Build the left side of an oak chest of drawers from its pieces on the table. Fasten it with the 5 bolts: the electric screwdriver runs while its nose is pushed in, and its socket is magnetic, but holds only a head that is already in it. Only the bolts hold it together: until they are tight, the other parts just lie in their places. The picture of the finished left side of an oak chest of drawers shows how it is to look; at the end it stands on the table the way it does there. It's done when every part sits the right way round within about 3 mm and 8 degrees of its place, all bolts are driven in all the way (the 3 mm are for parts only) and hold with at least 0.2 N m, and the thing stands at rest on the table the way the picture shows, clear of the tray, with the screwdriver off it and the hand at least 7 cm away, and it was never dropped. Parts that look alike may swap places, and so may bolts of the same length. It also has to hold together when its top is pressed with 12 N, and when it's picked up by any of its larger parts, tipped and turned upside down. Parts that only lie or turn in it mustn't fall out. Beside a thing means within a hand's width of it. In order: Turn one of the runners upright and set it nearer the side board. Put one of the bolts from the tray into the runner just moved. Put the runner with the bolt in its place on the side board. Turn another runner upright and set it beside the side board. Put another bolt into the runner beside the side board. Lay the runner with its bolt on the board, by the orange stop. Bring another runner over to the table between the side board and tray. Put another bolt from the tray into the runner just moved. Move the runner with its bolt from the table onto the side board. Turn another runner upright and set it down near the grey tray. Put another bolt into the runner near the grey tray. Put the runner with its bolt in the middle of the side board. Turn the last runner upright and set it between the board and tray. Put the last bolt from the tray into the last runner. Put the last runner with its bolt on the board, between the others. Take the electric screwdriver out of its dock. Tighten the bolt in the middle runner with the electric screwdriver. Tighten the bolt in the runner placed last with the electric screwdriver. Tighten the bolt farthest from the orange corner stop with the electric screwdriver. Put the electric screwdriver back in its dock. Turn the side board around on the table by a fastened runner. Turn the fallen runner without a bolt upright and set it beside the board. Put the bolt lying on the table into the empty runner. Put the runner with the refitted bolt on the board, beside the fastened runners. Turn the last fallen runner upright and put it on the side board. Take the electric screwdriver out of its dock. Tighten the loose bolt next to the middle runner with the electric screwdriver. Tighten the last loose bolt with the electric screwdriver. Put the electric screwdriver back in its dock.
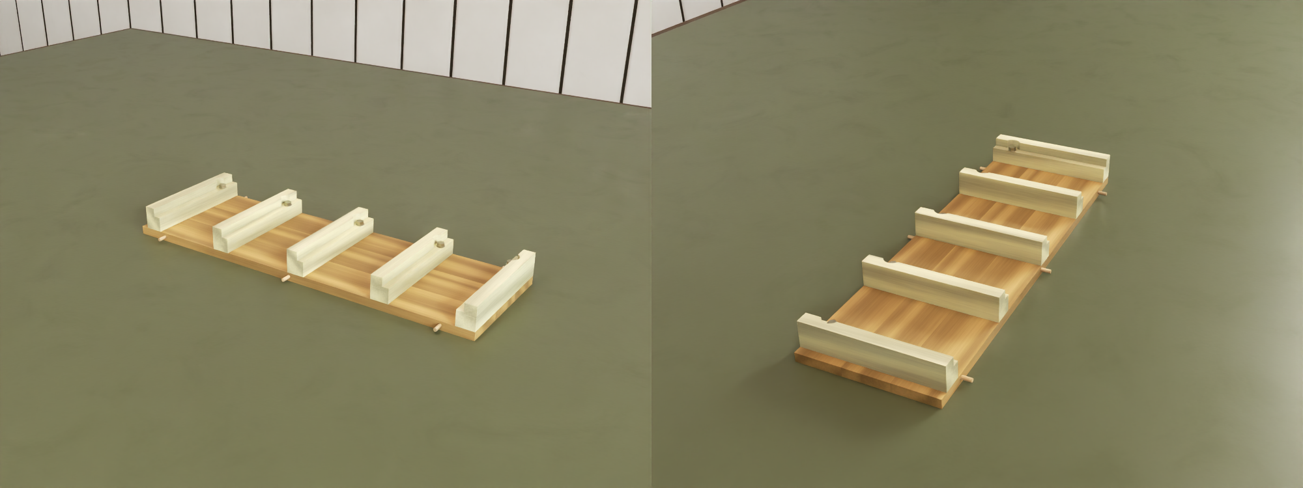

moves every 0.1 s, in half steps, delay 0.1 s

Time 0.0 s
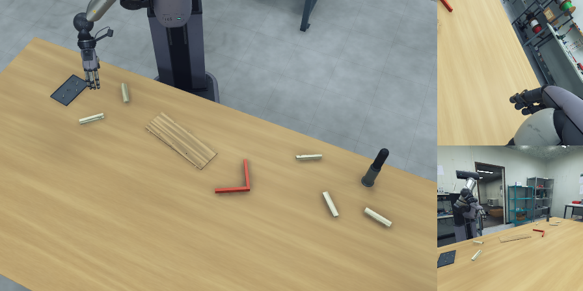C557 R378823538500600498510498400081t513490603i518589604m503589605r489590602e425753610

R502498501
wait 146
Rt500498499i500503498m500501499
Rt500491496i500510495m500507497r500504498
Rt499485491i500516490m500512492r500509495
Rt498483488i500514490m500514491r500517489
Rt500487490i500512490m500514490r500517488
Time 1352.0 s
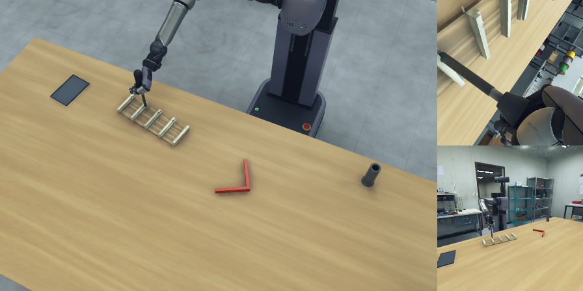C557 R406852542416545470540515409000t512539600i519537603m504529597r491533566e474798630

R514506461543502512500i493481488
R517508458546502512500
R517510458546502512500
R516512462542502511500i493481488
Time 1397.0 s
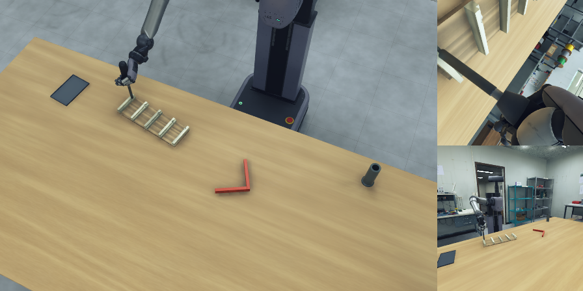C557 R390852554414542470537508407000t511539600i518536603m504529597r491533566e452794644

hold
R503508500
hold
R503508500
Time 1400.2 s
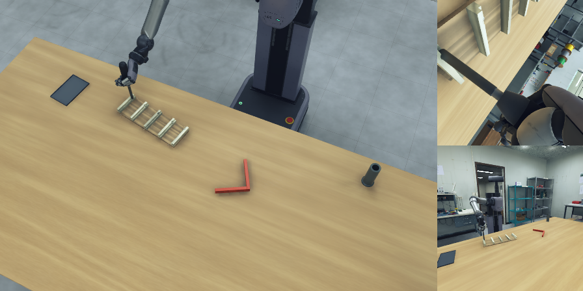C557 R390852554414542470537508407000t511539600i518536603m504529597r491534566e451795644

R504502501
R506494502
R508494496509500502500t503518492
R510498483519500504500
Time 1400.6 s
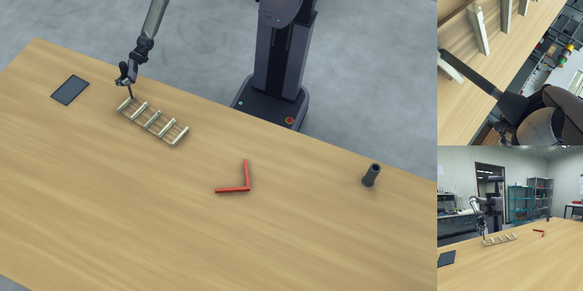C557 R390852554414542470537508407000t511538601i518536603m504529597r491534566e452794644

R514502471531500508500i494483489
R516504462540500510500
R517506458546500512500
R517510458546500512500
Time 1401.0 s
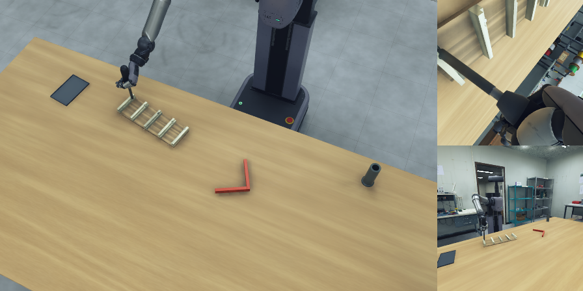C557 R392852549412542476536525410000t511539600i518536603m504529597r491534566e458785628

R517512460544500511500
R516512465540500510500
R512510474531502508500
R509506484t502517492
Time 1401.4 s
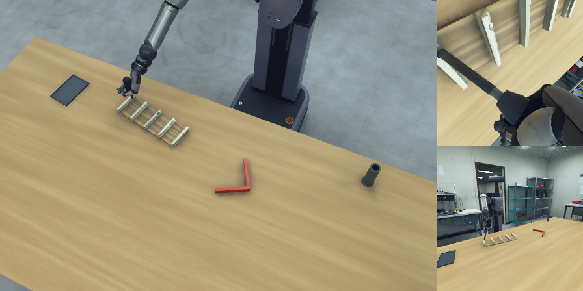C557 R393854543410540485534547419000t511539600i518536603m504529597r491534566e469784611

R509500492
R506494495
R506486495501500498500
R507478490
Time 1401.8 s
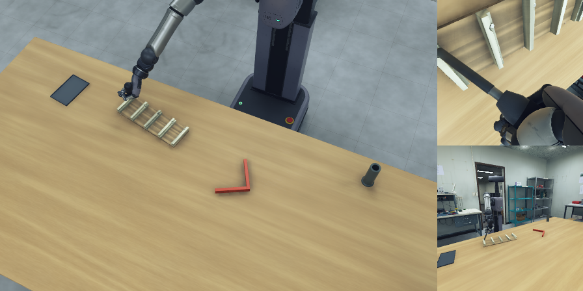C557 R394855541409540488533552422000t511539600i518536603m504529597r491534566e471785608

R510468487
R509462484
R507468488
R504478491
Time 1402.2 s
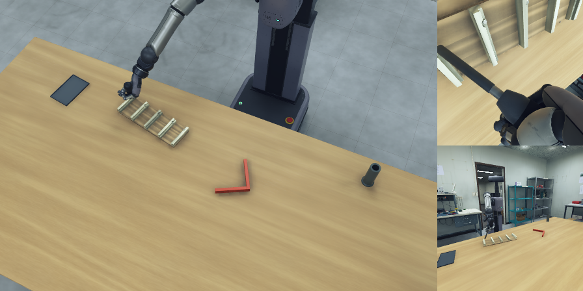C557 R395850538409540488533552421000t511539600i519536603m504529597r491534566e473783607

hold
hold
hold
hold
hold
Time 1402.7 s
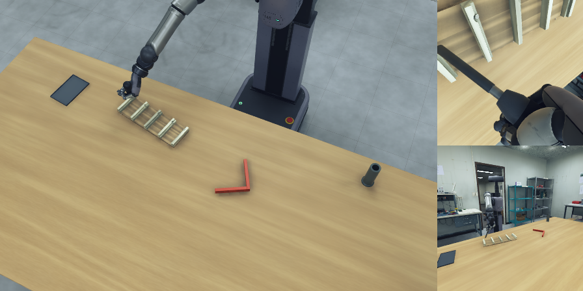C557 R395849538409540488533552421000t511539600i519536603m504529597r491534566e473783607

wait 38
R506488502498498499500
R512474501494496498500
R526460502487492498500
R547452500478488493500
R574456501470484490500
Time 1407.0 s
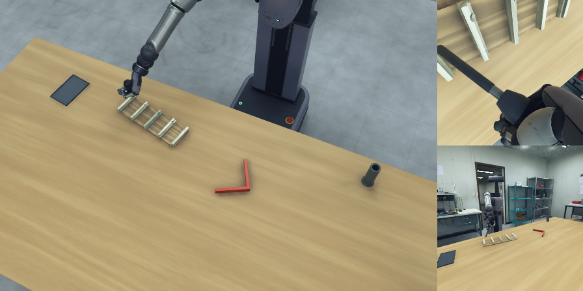C557 R397846538410540484536549420000t511539600i519536603m504529597r491534566e472778612

R598466499464480488500
R610480497461478486500
R610492493462476484500e445508594
R599504494465478484500
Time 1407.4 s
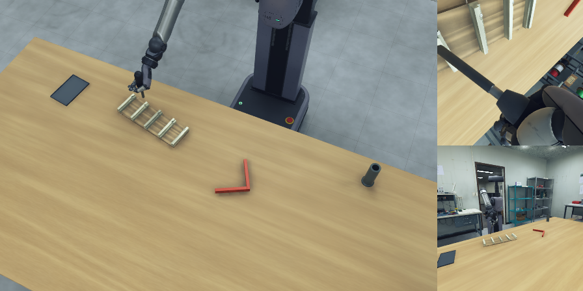C557 R414841537416541464549527417000t511539600i519536603m504529597r491534566e466773626

R586512495470482487500
R565520496476484489500
R547524498482488491500
R526520499488492493500
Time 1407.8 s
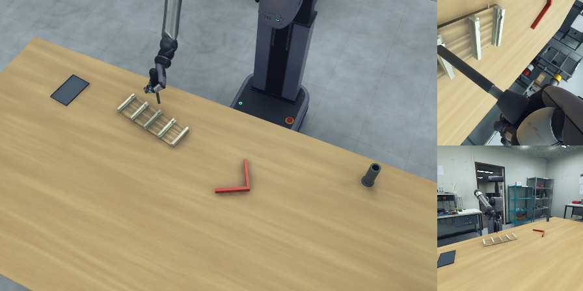C557 R425844536422540452557513419000t511539600i519536603m504529597r491534566e459780635

hold
R506504502497498498500
hold
R504498501
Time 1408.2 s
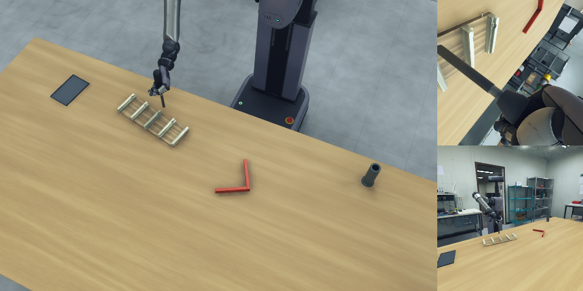C557 R427846536424539448559508420000t511539600i519536603m504529597r491534566e457783636

hold
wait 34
R498498499500504500500
R492498491500510500500
R485500486500518500500
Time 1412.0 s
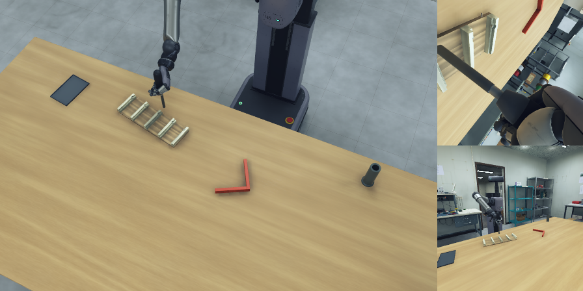C557 R426846536424539449558508419000t511539600i518536603m504529597r491534566e457783635

R482500484500526500500
R482498484499528502500
R484498485499528502500e528486449
R487500490499522502500
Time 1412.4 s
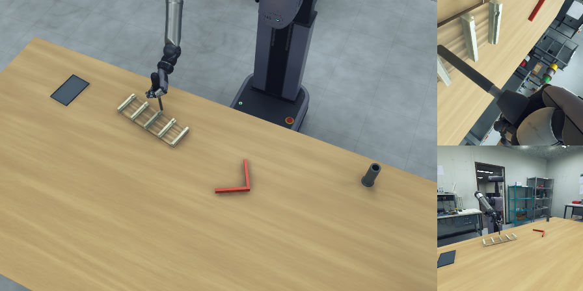C557 R423847533417539459547508412000t511539600i518536603m504529597r491534566e462780626

R492504494500514500500
R497504498500508500500
hold
R502500501
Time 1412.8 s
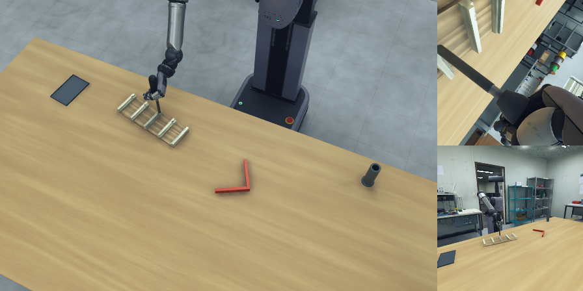C557 R421848532414539466540507408000t511539600i518536603m504529597r491534566e463780623

hold
hold
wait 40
R503488502
R503476502
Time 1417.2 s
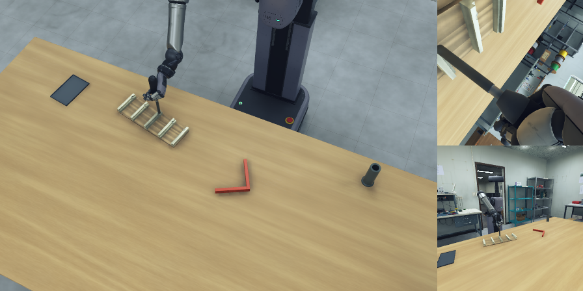C557 R421848532414539466539507408000t511539600i518536603m504529597r491534566e463780623

R510460500
R521448496
R547450488500502500500
R577460480500504500500
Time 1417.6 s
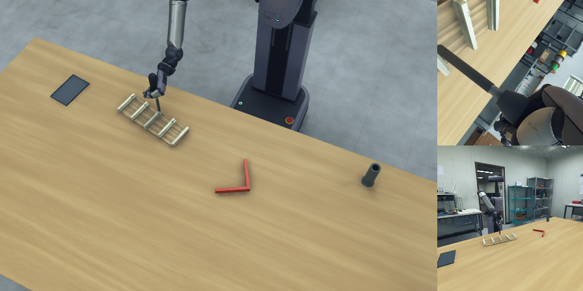C557 R422843532414539466539507408000t511539600i518536603m504529597r491534566e466775623

R595482476e553464460
R601500475500504500500
R591512478500504500500
R579520481
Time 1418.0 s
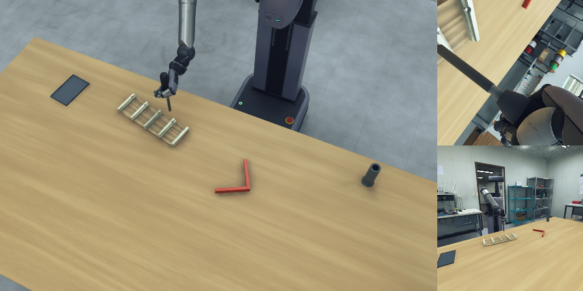C557 R437840528413538468537507408000t511539600i518536603m504529597r491534566e474770616

R561522486
R546522489500502500500e513512472
R526516495
R514508498
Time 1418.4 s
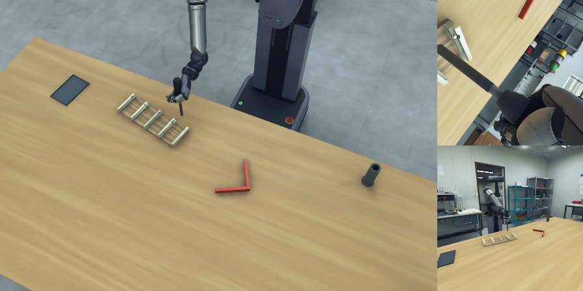C557 R446844526413538469536507407000t511539600i518536603m504529597r491534566e478771611

hold
R504498501
hold
hold
hold
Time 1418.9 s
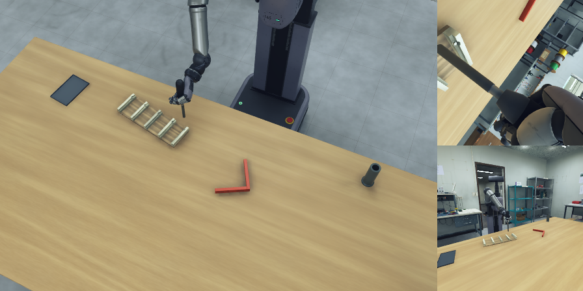C557 R447845525413538469536507407000t511539600i518536603m504529597r491534566e478772611

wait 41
R507492500500498500500
R517480500500492500500
R533468500500484500500
R553460500500478500500
R576458499500472500500
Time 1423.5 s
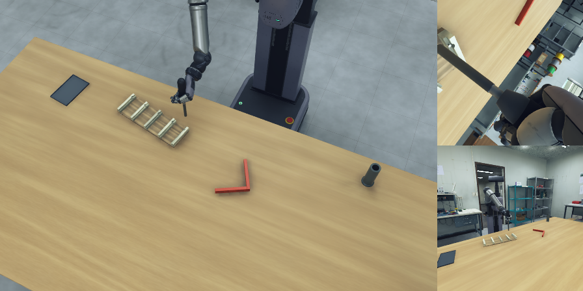C557 R451842525415538463542507410000t511539600i518536603m504529597r491534566e478769613

R598456499500468500500
R615456496500464500500e512468524
R625454493500462500500
R629454494500462500500
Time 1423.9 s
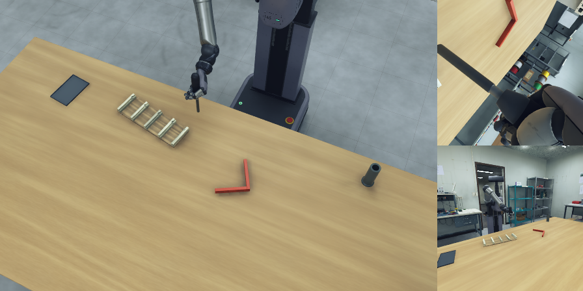C557 R468835523423538448558507419000t511539600i518536603m504529597r491534566e480764617

R632458497500462500500
R634462495500462500500e521478508
R635466493500462500500
R636468492500462500500
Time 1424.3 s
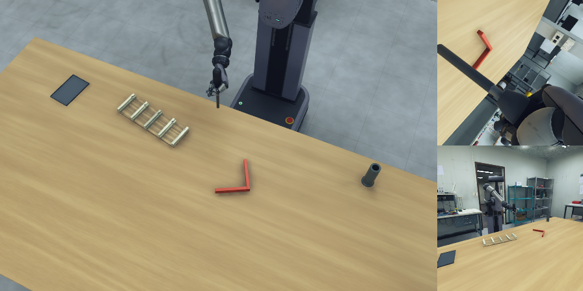C557 R492828521438537431576507435000t511539600i518536603m504529597r491534566e484759618

R636472492501462498500
R638474493501462498500
R636476492501462498500e525498484
R636476492500462500500
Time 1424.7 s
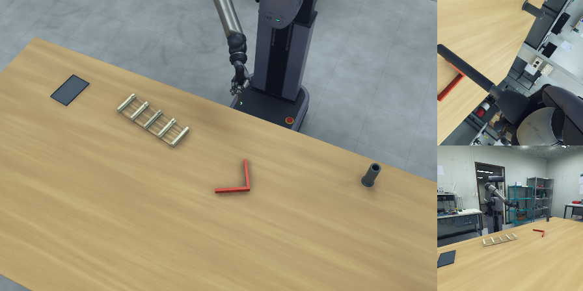C557 R515824519454538420588507453000t511539600i518536603m504529597r491534566e489757616

R632474491498462499500
R632474494498462499500
R634476495501462498500
R634478495500462500500e526512469
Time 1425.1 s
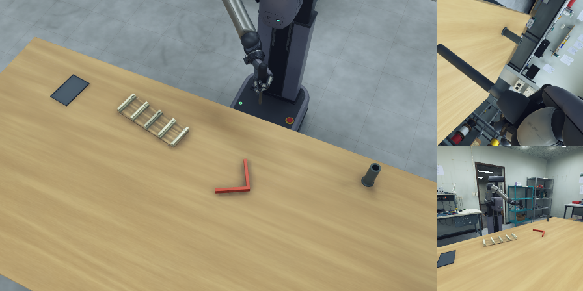C557 R534821518469537412595507470000t511539600i518536603m504529597r491534566e494758612

R632482494500462500500
R625486493500462500500
R615490493501464498500
R600492493501468498500
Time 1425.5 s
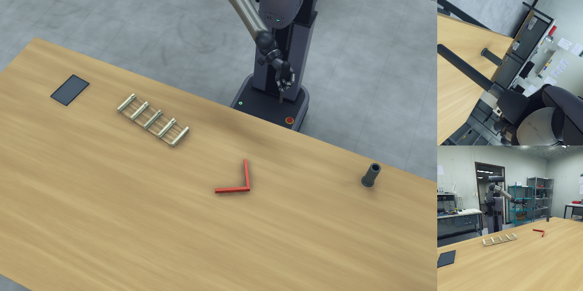C557 R556819516488537408599507490000t511539600i518536603m504529597r491534566e498761607

R584494495501470498500
R568498496500474500500
R550504497500476500500
R534506498500482500500
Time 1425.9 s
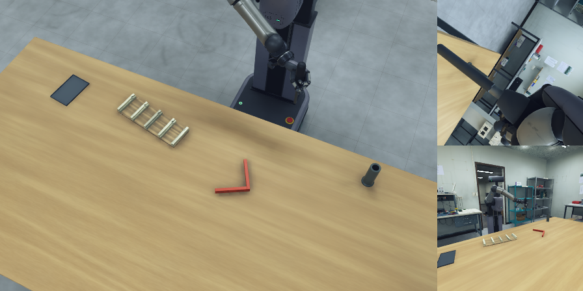C557 R569819515502537407600507505000t511539600i518536603m504529597r491534566e499766601

R518504499
hold
hold
R502498504500498500500
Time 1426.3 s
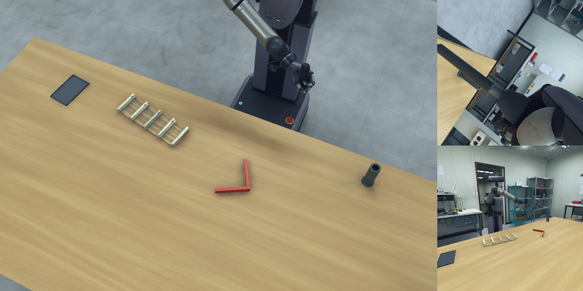C557 R571820514506537407599507510000t511539600i518536603m504529597r491534566e498768600

R500498503
hold
hold
B500501500
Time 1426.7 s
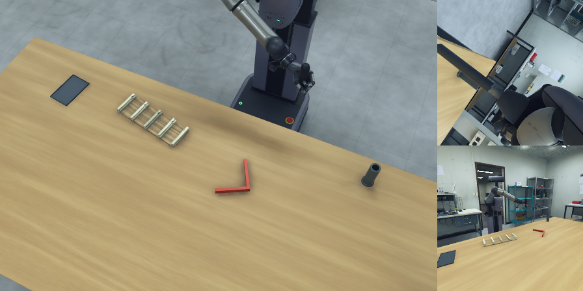C557 R571820514507537407599507510000t511539600i518536603m504529597r491534566e498769599

B502506500
B506515500
B510526500
B514535500
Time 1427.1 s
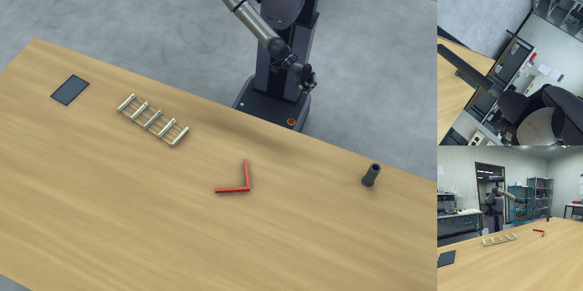C557 R575819511507536407599507510000t511539600i518536603m504529597r491534566e502769595

B516543500
B519549499
B521555499
B523559500
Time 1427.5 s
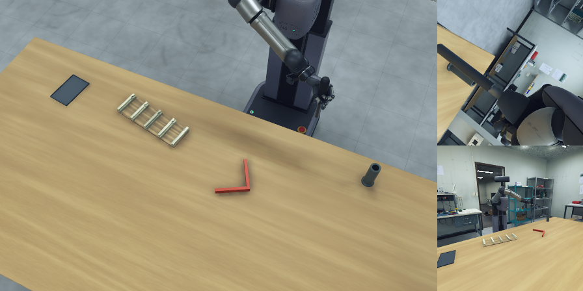C557 R591819494507537407599507510000t511539600i518536603m504529597r491534566e518769579

B524562500
B524563500
B524563500
B523561500
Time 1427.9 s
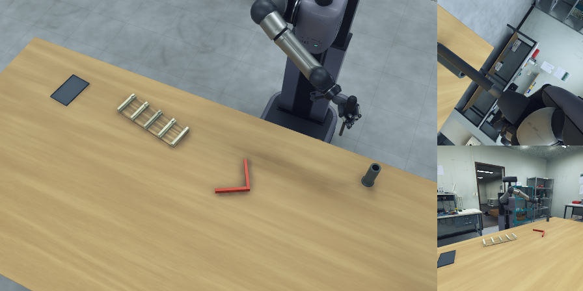C557 R611820473507537407599507510000t511539600i518536603m504529597r491534566e538769558

B522557499
B520552499
B518546500
B515539500
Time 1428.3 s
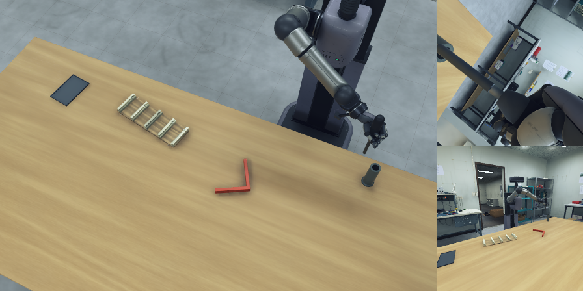C557 R630820453507537407599507510000t511539600i518536603m504529597r491534566e555769541

B511530500
B507521500
B504511500
hold
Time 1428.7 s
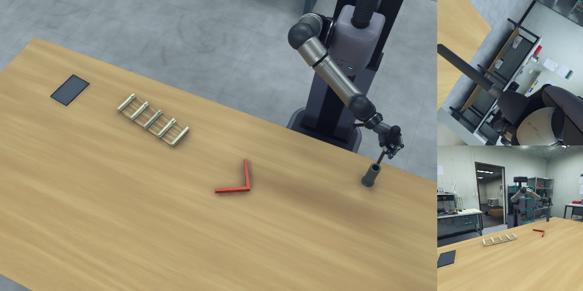C557 R636820448507537407599507510000t511539600i518536603m504529597r491534566e563769533

hold
hold
hold
hold
